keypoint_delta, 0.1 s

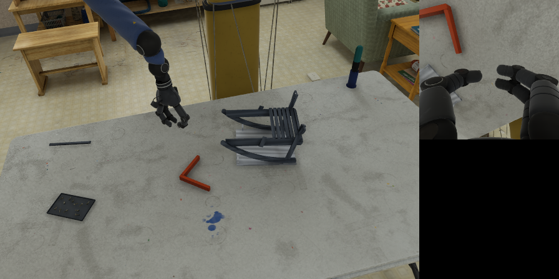R -200 929 1145, 12 99 -10, -75 16 64, 26, tips 0 -25 159, 15 23 160, -15 23 160. Base. Camera 1038, -5 66 75, 100 7 0

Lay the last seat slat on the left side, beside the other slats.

R449506502489503501501500501t500500500i500501500m500500500
